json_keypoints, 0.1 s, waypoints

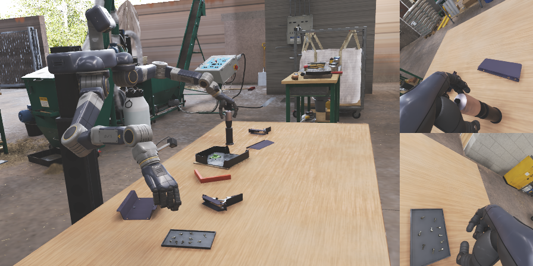R 453 -690 112, 0 0 -100, 69 -72 0, 10, tips 17 29 106, 18 64 108, 6 43 74, -10 40 66, -21 39 60. L 584 412 165, 0 0 -100, -93 -37 0, 56, tips 15 -11 124, 23 -82 126, 6 -82 125, -10 -40 66, -21 -39 60. Base. Camera 683 -1692 580, -12 96 -23, 99 11 -6
{"right": {"points": [452.5, -690.0, 232.5, 442.6, -679.3, 112.4, 463.0, -700.6, 112.5], "thumb": [17.3, 29.4, 106.3], "index": [17.6, 64.4, 107.6], "middle": [6.3, 43.5, 74.0], "ring": [-9.7, 39.8, 66.2], "little": [-21.0, 39.0, 59.7]}, "left": {"points": [584.4, 412.5, 284.5, 549.0, 398.2, 164.6, 619.4, 426.7, 164.4], "thumb": [15.2, -11.0, 124.2], "index": [23.4, -81.8, 125.8], "middle": [6.0, -82.1, 125.2], "ring": [-10.1, -39.7, 65.9], "little": [-21.2, -39.0, 59.5]}, "base": [0.0, 0.0, 0.000]}

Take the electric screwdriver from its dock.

{"right": {"points": [452.5, -689.9, 232.5, 442.7, -679.9, 112.5, 463.0, -701.1, 112.6], "thumb": [17.3, 29.3, 106.3], "index": [17.3, 64.1, 107.6], "middle": [6.3, 42.6, 73.7], "ring": [-9.7, 39.9, 65.6], "little": [-20.8, 39.0, 59.7]}, "left": {"points": [586.1, 411.9, 250.1, 552.7, 399.0, 130.1, 619.9, 425.0, 130.2], "thumb": [15.2, -14.0, 124.2], "index": [23.4, -79.8, 125.8], "middle": [6.0, -80.1, 125.2], "ring": [-10.4, -39.9, 65.4], "little": [-21.0, -39.0, 59.5]}, "base": [0.1, -0.3, 0.000]}
